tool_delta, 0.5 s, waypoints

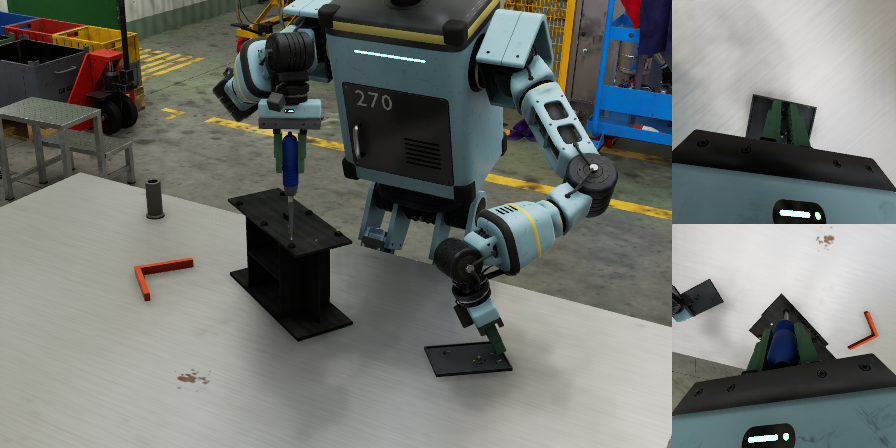R -80 608 1548, 0 99 -13, -100 0 1, 29. L 317 938 1460, 43 90 6, 15 0 -99, 10. Base. Camera 966, 0 42 91, 100 -1 0

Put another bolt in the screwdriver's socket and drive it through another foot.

R499500502500500500471 L500500500500500500501 B500500500
